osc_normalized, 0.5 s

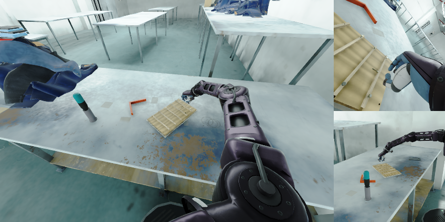R 564 -511 57, 4 -4 -100, 99 10 4, 2, tips 14 29 91, 15 50 92, 6 37 63, -8 34 55, -18 33 50. Base. Head -34 44. Camera 119 -49 585, 59 -40 -70, -56 -83 0

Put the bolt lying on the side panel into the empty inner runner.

[0.016, -0.014, -0.125, -0.061, 0.036, 0.017, 0.94, 0.000, 0.000, 0.000, 0.000, 0.000, 0.000, 0.000, 0.000, 0.000, 0.000, 0.000, 0.000, 0.000, 0.000, 0.000, 0.000, 0.000, 0.000, 0.000, 0.000]
